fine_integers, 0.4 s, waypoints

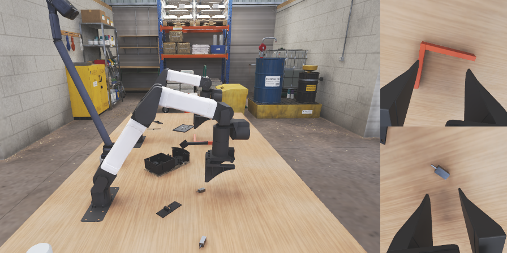R 429 -241 68, -2 1 -100, 7 100 0, 46. L 399 292 105, -8 0 -100, -3 100 1, 75. Camera 368 -1014 498, 0 96 -30, 100 -1 -1
42937,-24065,6817,-1125,-31156,-79,4637,39890,29220,10458,446,-30632,-72,7500

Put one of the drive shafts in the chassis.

42136,-24060,6217,-7058,-29773,-164,5009,39885,29168,10456,424,-30631,-72,7500
